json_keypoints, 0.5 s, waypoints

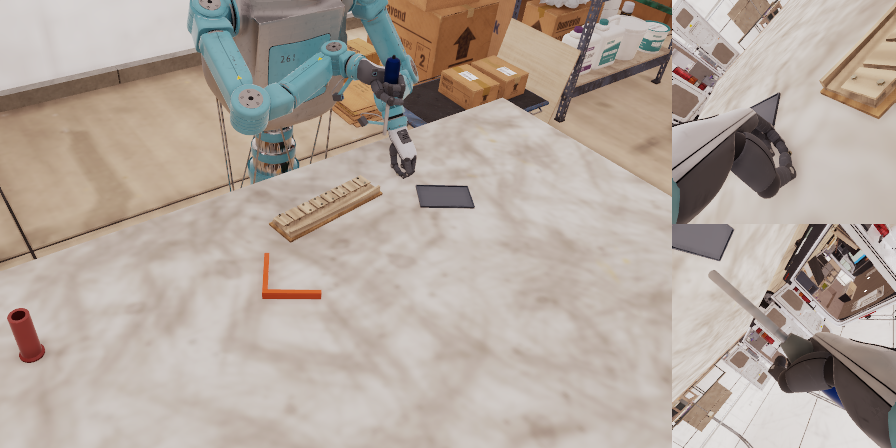R 533 21 317, 93 -36 -1, 37 93 2, 0, tips 36 63 103, 20 36 70, 6 35 69. L 454 147 -3, 0 0 -100, -100 -1 0, 0, tips 18 -40 106, 20 -53 107, 7 -44 69. Base. Camera 1548 -922 1060, -61 47 -64, 57 82 6
{"right": {"points": [421.8, 65.1, 318.3, 529.8, 12.0, 316.4, 537.1, 30.6, 316.8], "thumb": [35.7, 63.2, 102.9], "index": [19.8, 35.9, 70.0], "middle": [5.8, 34.7, 69.5]}, "left": {"points": [453.6, 147.3, 117.0, 443.9, 147.3, -3.0, 463.9, 147.5, -2.9], "thumb": [17.7, -40.1, 105.9], "index": [19.5, -52.8, 107.4], "middle": [6.8, -44.0, 69.4]}, "base": [0.0, 0.0, 0.000]}

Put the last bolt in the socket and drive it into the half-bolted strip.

{"right": {"points": [421.7, 64.9, 319.4, 529.8, 11.8, 316.7, 537.1, 30.4, 317.1], "thumb": [34.5, 65.6, 102.0], "index": [21.4, 45.9, 56.0], "middle": [4.7, 44.7, 58.5]}, "left": {"points": [453.1, 146.9, 115.5, 443.0, 147.1, -4.4, 463.3, 147.2, -4.5], "thumb": [17.7, -39.1, 105.9], "index": [19.5, -53.8, 107.4], "middle": [6.8, -44.0, 69.5]}}
